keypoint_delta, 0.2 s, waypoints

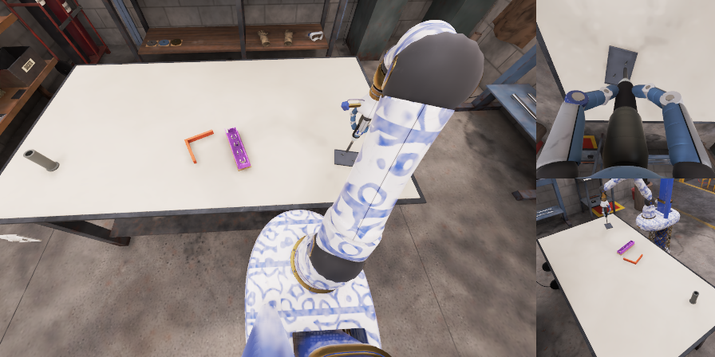R 330 539 497, 1 100 0, 44 -1 90, 23, tips 0 -20 146, 16 10 146, -17 9 147. Base. Camera 700, 0 88 48, 100 0 0

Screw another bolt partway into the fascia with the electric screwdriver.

R500499500507500513494500486t500523487i474484482m529482480
